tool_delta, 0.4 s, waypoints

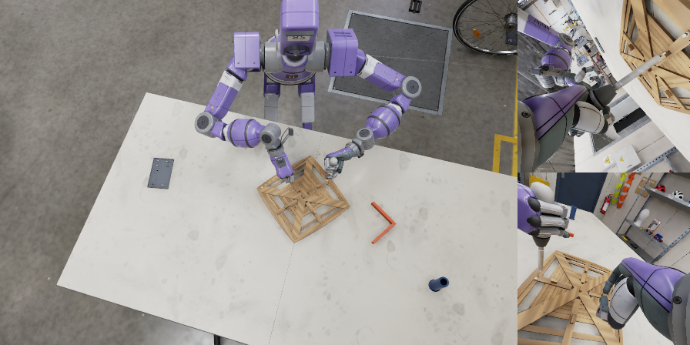R 69 1556 662, 13 99 -1, 32 -5 -95, 0, tips 17 36 106, 18 58 108, 6 43 74, -10 40 66. L 233 1498 620, -24 6 -97, 97 -3 -24, 0, tips 35 -63 103, 20 -37 69, 5 -35 68, -9 -33 62. Base. Camera 1689, -3 92 40, 100 3 0

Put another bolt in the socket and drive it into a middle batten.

R526501499506487498500t500500500i500500500m500501500r500500500 L523506500503500503500t499499500i501490488m500491491r500492491 B500500500
